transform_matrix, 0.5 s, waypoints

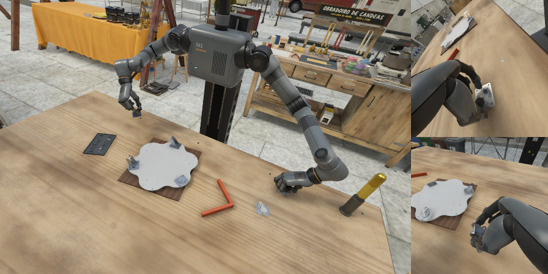R 399 -249 126, -18 51 -84, 98 14 -13, 7, tips 17 30 123, 25 62 125, 6 45 63, -14 43 57. L 383 534 12, 1 -3 -100, -26 97 -3, 8, tips 17 -29 107, 25 -64 109, 6 -44 75, -13 -40 66. Camera 1036 405 690, -72 -30 -63, -46 88 11
right matrix: -0.049 0.982 -0.183 0.399 0.847 0.138 0.513 -0.249 0.529 -0.130 -0.839 0.126; gripper: 0.007; thumb: 0.017 0.030 0.123; index: 0.025 0.062 0.125; middle: 0.006 0.045 0.063; ring: -0.014 0.043 0.057
left matrix: -0.966 -0.260 0.007 0.383 -0.260 0.965 -0.028 0.534 0.000 -0.029 -1.000 0.012; gripper: 0.008; thumb: 0.017 -0.029 0.107; index: 0.025 -0.064 0.109; middle: 0.006 -0.044 0.075; ring: -0.013 -0.040 0.066

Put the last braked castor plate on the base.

right matrix: 0.032 0.992 -0.125 0.426 0.858 0.037 0.513 -0.063 0.513 -0.124 -0.849 0.126; gripper: 0.000; thumb: 0.020 0.044 0.119; index: 0.024 0.048 0.119; ring: -0.013 0.042 0.058
left matrix: -0.965 -0.261 0.009 0.384 -0.261 0.965 -0.026 0.533 -0.002 -0.027 -1.000 0.008; gripper: 0.009; thumb: 0.018 -0.029 0.107; index: 0.025 -0.063 0.109
